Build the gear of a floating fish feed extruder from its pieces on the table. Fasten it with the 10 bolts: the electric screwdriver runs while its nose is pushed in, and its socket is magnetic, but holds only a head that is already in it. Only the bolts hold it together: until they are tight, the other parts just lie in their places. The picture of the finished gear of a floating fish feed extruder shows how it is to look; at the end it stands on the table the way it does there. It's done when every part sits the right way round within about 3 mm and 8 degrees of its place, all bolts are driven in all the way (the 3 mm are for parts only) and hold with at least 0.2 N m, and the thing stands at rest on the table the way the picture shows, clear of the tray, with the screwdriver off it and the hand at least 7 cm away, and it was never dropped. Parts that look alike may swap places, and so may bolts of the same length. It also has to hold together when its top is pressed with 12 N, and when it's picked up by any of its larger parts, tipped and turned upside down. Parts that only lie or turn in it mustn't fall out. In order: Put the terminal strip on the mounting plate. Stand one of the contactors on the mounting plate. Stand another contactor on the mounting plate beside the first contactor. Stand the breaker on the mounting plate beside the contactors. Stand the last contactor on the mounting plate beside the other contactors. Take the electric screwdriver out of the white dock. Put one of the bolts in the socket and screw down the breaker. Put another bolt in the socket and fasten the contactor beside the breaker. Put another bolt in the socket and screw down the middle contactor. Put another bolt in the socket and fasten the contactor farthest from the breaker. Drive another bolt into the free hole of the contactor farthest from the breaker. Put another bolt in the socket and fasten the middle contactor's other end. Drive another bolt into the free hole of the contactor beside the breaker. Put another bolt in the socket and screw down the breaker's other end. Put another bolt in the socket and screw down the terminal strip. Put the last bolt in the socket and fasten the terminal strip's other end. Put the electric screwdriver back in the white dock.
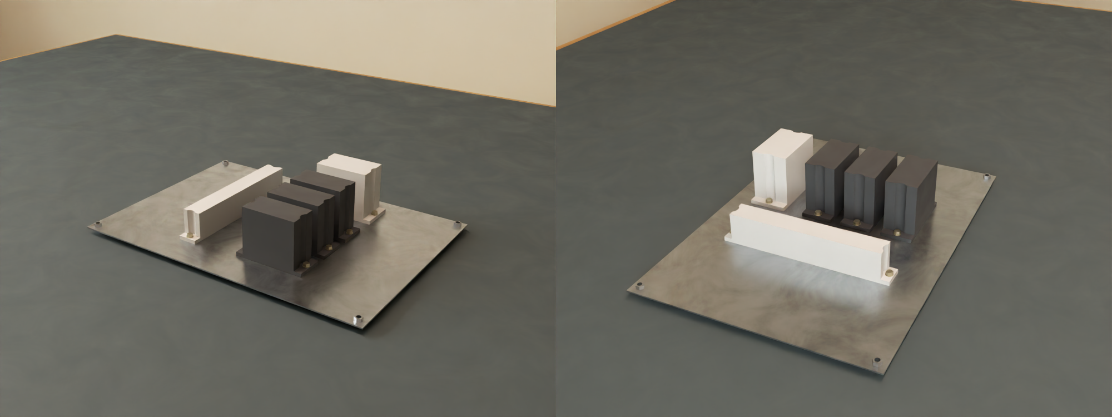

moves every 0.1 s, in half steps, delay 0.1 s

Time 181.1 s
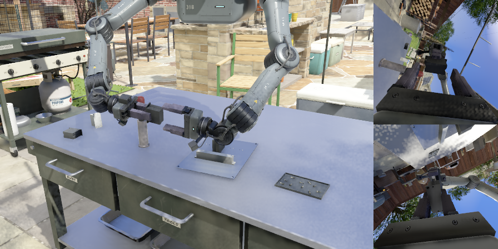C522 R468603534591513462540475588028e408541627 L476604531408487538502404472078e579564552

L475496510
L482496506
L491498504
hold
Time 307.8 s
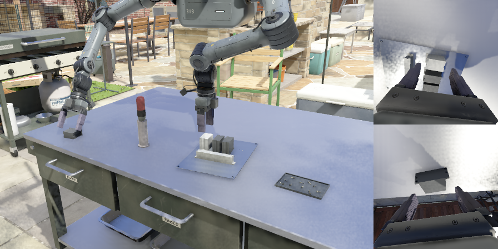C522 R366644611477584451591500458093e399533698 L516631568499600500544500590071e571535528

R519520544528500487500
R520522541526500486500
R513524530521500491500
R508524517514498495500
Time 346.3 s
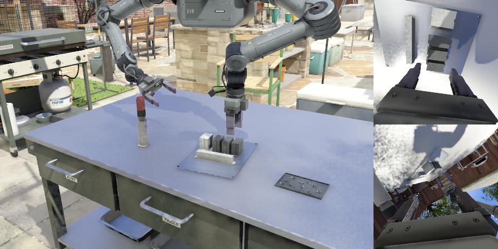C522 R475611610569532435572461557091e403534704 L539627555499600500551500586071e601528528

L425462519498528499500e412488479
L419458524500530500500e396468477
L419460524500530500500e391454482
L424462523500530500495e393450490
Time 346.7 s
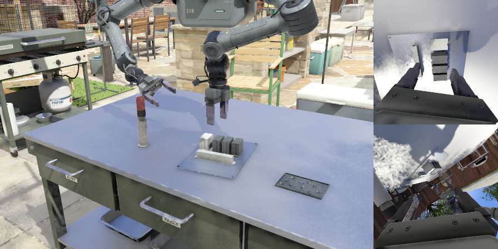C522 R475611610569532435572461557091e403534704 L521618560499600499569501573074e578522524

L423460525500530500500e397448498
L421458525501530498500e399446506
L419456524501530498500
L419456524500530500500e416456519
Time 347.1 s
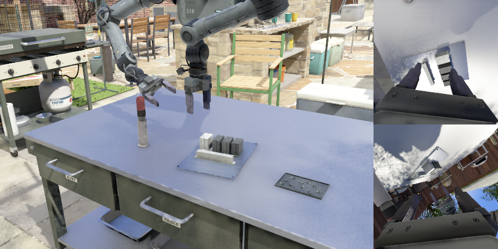C522 R475611610569532435572461558091e403534704 L504609566500600499584501555069e556511525

L421458525502530501500
L421460525500530500500e428464529
L419458526500530500503e427454534
L419458526500530500500e427442541
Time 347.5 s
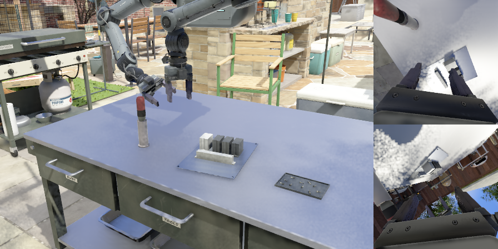C522 R475611610569532435572461558091e403534704 L485599572500600500594500534069e539501532

L423458525500530500500
L422456523500530500494
L424462521500530500500
L424464521502530501500
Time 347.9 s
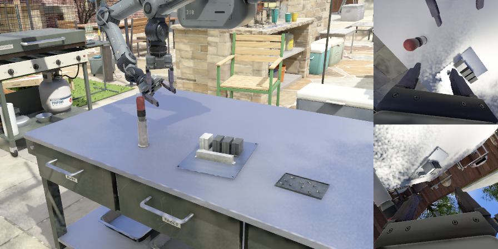C522 R475611610569532435572461557091e402534704 L468590577500600500599500511072e525493542

L426464520502530501504
L429466518499526502500
L444472516499520502500
L465480514500514500500
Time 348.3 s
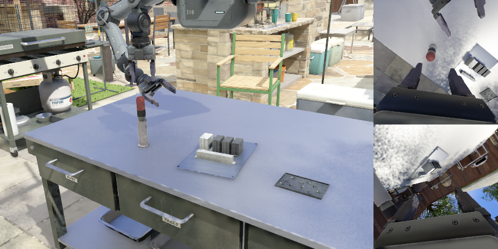C522 R475611611569532435572461557091e402534704 L453583582500600501600500491066e516488552

L484488506
hold
hold
hold
hold
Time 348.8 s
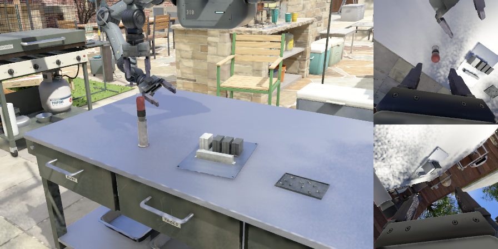C522 R475611610569532435572461557091e402534704 L451581582500600500599500488066e514487554

hold
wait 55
L500510500
L500528500
L499546502
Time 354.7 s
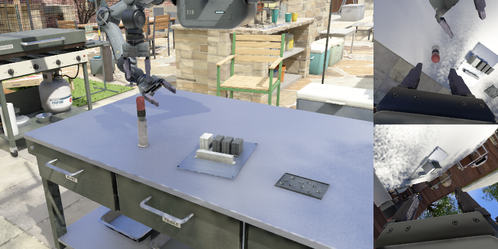C522 R475611610569532435572461557091e402534704 L451583582500600500599500488066e514489554

L501558504
L501564502
L499564502
L498568499
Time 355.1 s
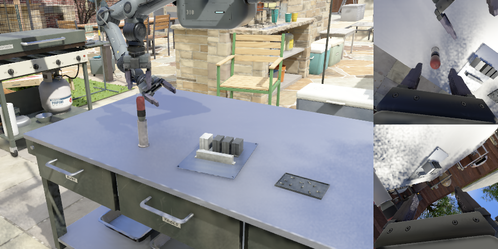C522 R475611610569532435572461557091e402534704 L451596583500600501599500488066e512498555

L499574502
L501572502
L500564500
L498548499
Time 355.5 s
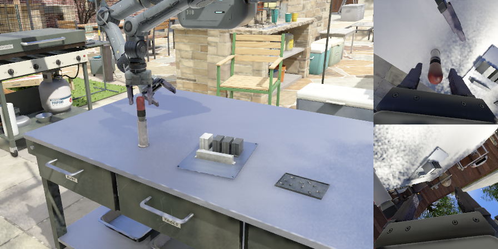C522 R475611611569532435572461557091e402534704 L451612583500600501599500488066e510507558

L500532500
L500516500
hold
hold
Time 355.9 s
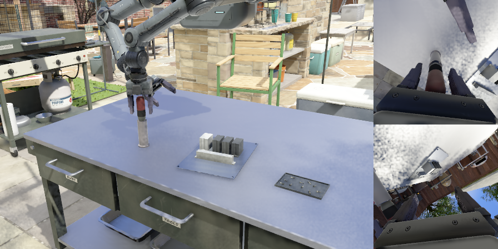C522 R475611610569532435572461557091e402534704 L451618583500600500599500488066e509510559

L500500500500500500460
L500500500500500500460
L500500500500500500460
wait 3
L500500500500500500460
L500500500500500500461
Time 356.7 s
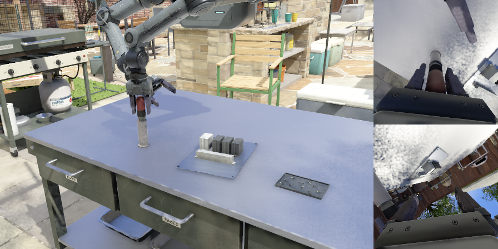C522 R475611610569532435572461557091e402534704 L451618583500600500599500488036e509510559

hold
hold
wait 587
R496500499500500500492 L500492500
R488500497501500502500 L499478502
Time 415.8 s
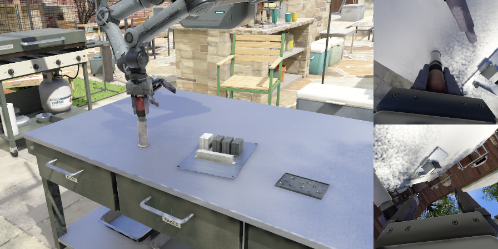C522 R475611610569532435572461557091e402534704 L451618583500600500599500488035e509510559

R477498494505500505474 L498458501
R464496488508500508500 L499436502
R450494485511500511471 L500424500
R441492482513500514500 L503424497
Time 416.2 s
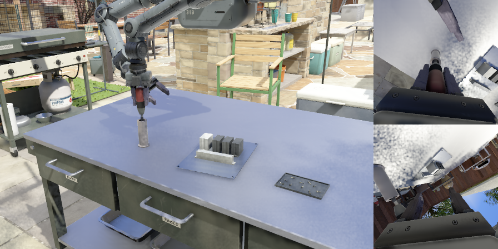C522 R467610608567540437574462555050e399529703 L451605584500600500599500488035e511502556

R436492483512500516482 L503424497
R437494479514500518500 L501424498
R439498472516500519486 L500432500500492500500
R440500468518500519500 L502448499501472502500
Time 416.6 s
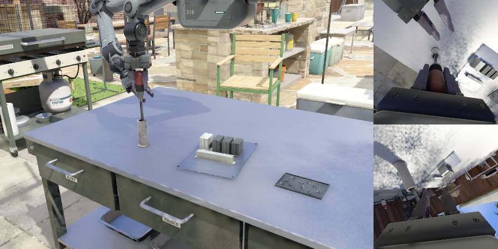C522 R453609603560555443579467551019e396522701 L451589583500600500600500491035e514492554

R444502462518500519491 L508466500503456503500
R446504455518500519500 L510480501503446503500
R447506449519498522500 L510488501503442503500e517496484
R449508449521498522500 L513490499503440503500
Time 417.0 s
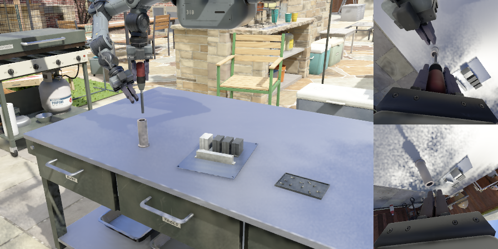C522 R441610594551571452584472547010e395529695 L454584583496600502595503530035e517491550

R452508446519500522500 L513488497503440503500
R457510445519500522500 L511488499505440503500e517490482
R461512442519500522500 L510488501507442504500
R466516439519498522500 L511488499508442502500
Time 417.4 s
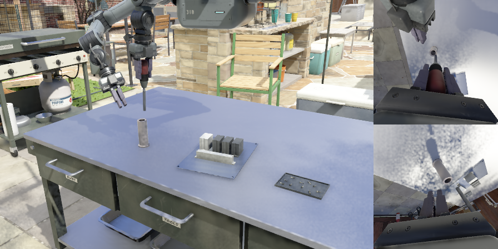C522 R431611581538585463588480544010e396539679 L456581583492600503572503570035e522490545

R475520440521498522500 L511488499508440502500e518496486
R478518436519500522500e505518388 L511486499506440502500e517480490
R482518433520500520500e503494385 L511486499508442502500
R484518434520500520500e508480382 L510486501510442501500
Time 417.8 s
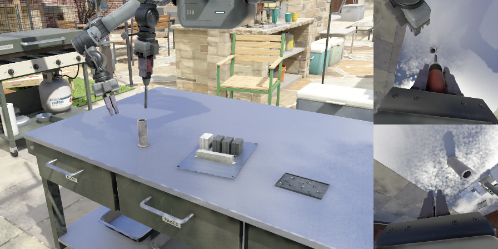C522 R426615567525594477590487542010e397544654 L459579583489599505533499594035e526490542

R491518433517498521500e514474386 L513488499510440501500e518498486
R496518437516498519500e521470388 L513488499508440500500e517484490
R500518438516500517500e531466392 L512488501510442501500
R501520440514500516500e538464396 L510488501510442501500
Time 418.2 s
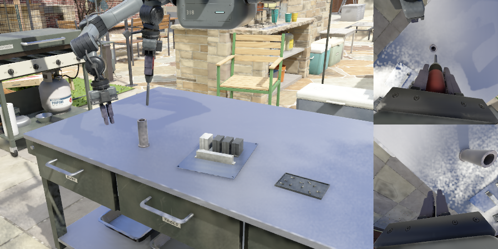C522 R424619553511599490591494542010e402537629 L462576583486599507488492599035e530489539

R504518447512500516500e543468406 L511490499511442499500
R505514456511500513500e546474421 L513490499513442499500e521508485
R505510464508500510500e542478437 L512488501513442499500e521488489
R503508472504500507500 L510486501513442499500e519486491
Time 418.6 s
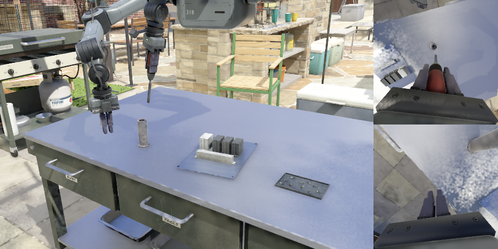C522 R425623542502600498591499542010e411531611 L465574583483598508446484582035e534490536

R500504484503500505500 L510486501513442499500
L510486501515442500500
L512488501515444498500
L512488501513446497500e518504488
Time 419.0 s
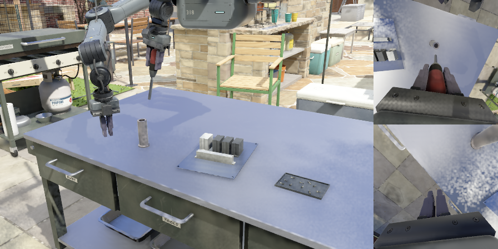C522 R425623540499600500591501542010e414530608 L467572583479597510416477549035e539492533

L510488501511454499500e516484494
L507492498508468500500e513478497
L505496497506482500500
hold
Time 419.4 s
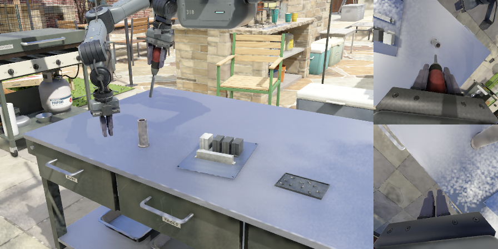C522 R425623540499600500591501542010e414530608 L469570583477597511406475524035e542489532

hold
L499498502500500500500
hold
hold
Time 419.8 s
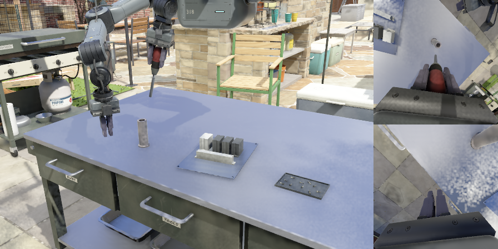C522 R425623540499600500591501542010e414530608 L469570583477597511406475523035e542490532

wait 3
B501498504
B502496509
B503493514
B504491519
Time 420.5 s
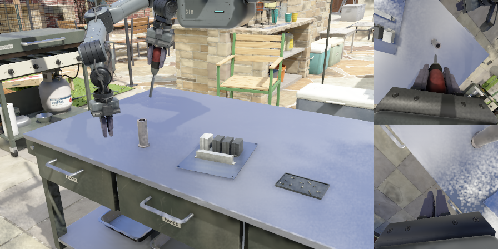C522 R426623538500600500590501544010e413530605 L469570582477597511405475521035e543490532

B505488525
B506485530
B507483535
B508481539
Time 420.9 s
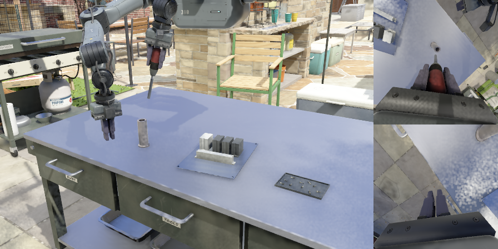C522 R429623530500600500585501552010e411530595 L468570577476597509404475512035e546490534

B509479544
B511477549
B512475553
B512473556
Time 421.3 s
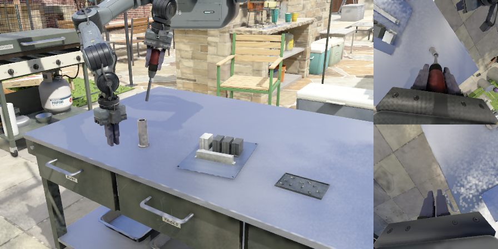C522 R437623516500600500577501564010e408530578 L467570569475597505403475498035e551490538

B513471560
B514470565
B515468568
B516467570
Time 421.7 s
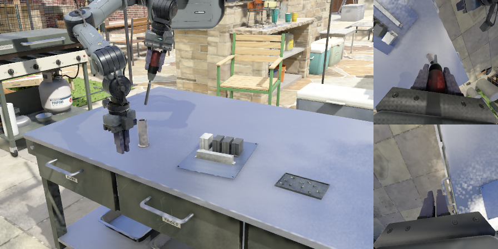C522 R449623500500600500563500578010e409530556 L469570558475597500406475478035e557490545

B517466573
B517464576
B518463578
R500500500 B518463580
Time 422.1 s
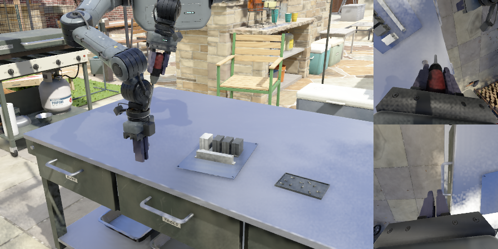C522 R467623486500600500543500591010e415530530 L473570546475597494413475457035e562490554

B519462581
B519461582
B519461583
B519461584
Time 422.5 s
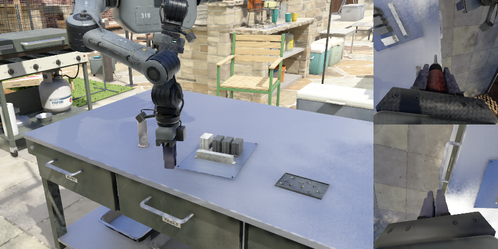C522 R490623474500600500518501598010e429530504 L480570535478597488427475436035e565490565

B519461584
B519461584
B519461583
B519461582
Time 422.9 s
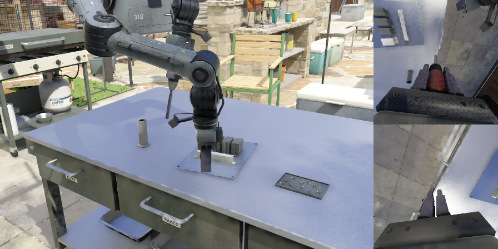C522 R517623470500600500492500600010e450530482 L491570525482597482446475419035e565490576

B519462580
B518463579
B517464577
B517465575
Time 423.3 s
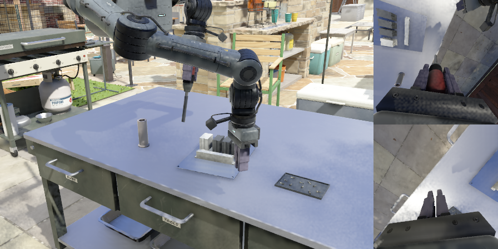C522 R542623472500600500468500595010e473530467 L503570519487597478468475409035e562490587

B517466572
B516467570
B514469567
B514471563
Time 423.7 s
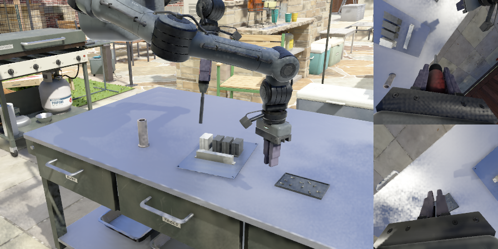C522 R563623478500600500448501585010e497530459 L515570516492597476488475404035e557490595

B513472559
B512473555
B511475551
B510478547
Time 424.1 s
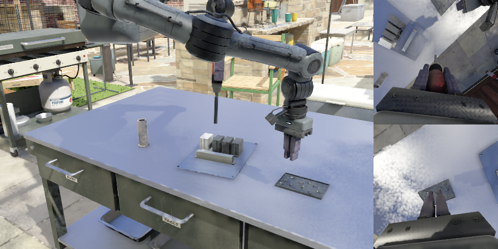C522 R578623487500600500434501575010e517530457 L524570516496597475505475403035e553490601

B509480543
B508482538
B507484533
B506487528
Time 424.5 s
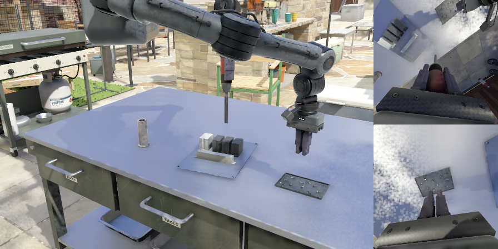C522 R588623494500600500425501566010e530530457 L531570517499597475517475405035e549490604

B504489522
B503492517
B502494512
B502497507
